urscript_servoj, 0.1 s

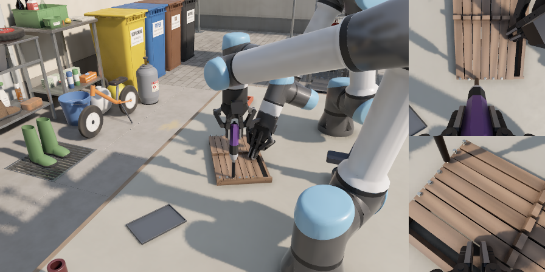R joints 35 12 142 178 80 -23, 323 -18 813, 22 38 -90, 87 -50 0, 9. L joints 26 -9 120 110 90 143, 354 127 960, -1 1 -100, -90 -44 1, 27. Camera 72 1046 1454, 34 -82 -47, -93 -38 -2
servoj([0.6159, 0.2013, 2.4824, 3.1053, 1.3919, -0.3937]) # right
rq_move(229) # right
servoj([0.4599, -0.1593, 2.0972, 1.9200, 1.5785, 2.4915]) # left
rq_move(174) # left

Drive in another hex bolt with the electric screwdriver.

servoj([0.6183, 0.2274, 2.4836, 3.1274, 1.3910, -0.3914]) # right
rq_move(227) # right
servoj([0.4559, -0.1649, 2.1173, 1.9510, 1.5687, 2.4867]) # left
rq_move(203) # left
